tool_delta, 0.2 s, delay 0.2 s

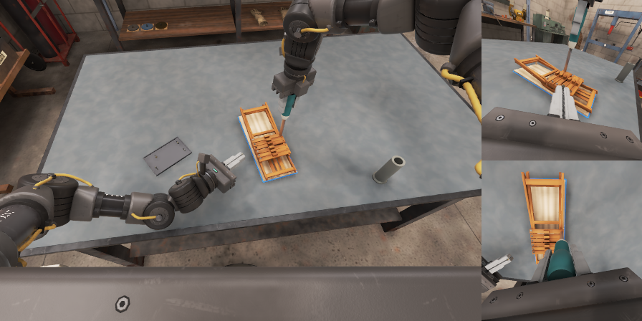R 144 499 511, 0 100 2, 86 -1 51, 35. L -2 601 386, 70 18 70, 71 0 -71, 2. Base. Head 0 58. Camera 684, 0 85 53, 100 0 0

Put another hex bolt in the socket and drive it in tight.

R500500495500500496465 L500500501500500500498 B500500500
